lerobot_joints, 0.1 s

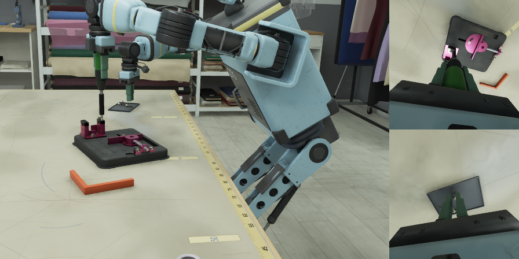R joints 98 66 -74 107 81 -89 -114, 478 -372 47, -2 1 -100, 45 89 0, 11. L joints 134 22 -90 74 -79 98 -101, 592 121 235, 0 0 -100, -43 90 0, 36. Torso joints 353. Base. Camera 567 1636 488, -18 -94 -28, -98 18 4
{"right_j1.pos": 98.1, "right_j2.pos": 66.2, "right_j3.pos": -73.6, "right_j4.pos": 106.7, "right_j5.pos": 80.8, "right_j6.pos": -88.5, "right_j7.pos": -113.9, "right_grip.pos": 10, "left_j1.pos": 134.1, "left_j2.pos": 21.6, "left_j3.pos": -90.4, "left_j4.pos": 74.0, "left_j5.pos": -79.4, "left_j6.pos": 97.8, "left_j7.pos": -101.4, "left_grip.pos": 32, "t1.pos": 352.6, "forward.pos": 0.0, "left.pos": 0.0, "turn_left.pos": 0.0}

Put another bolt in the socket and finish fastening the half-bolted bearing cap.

{"right_j1.pos": 98.1, "right_j2.pos": 66.2, "right_j3.pos": -73.6, "right_j4.pos": 106.7, "right_j5.pos": 80.7, "right_j6.pos": -88.5, "right_j7.pos": -113.9, "right_grip.pos": 10, "left_j1.pos": 133.8, "left_j2.pos": 21.9, "left_j3.pos": -90.5, "left_j4.pos": 74.8, "left_j5.pos": -79.7, "left_j6.pos": 97.5, "left_j7.pos": -101.0, "left_grip.pos": 0, "t1.pos": 352.7, "forward.pos": 0.0, "left.pos": 0.2, "turn_left.pos": 0.0}
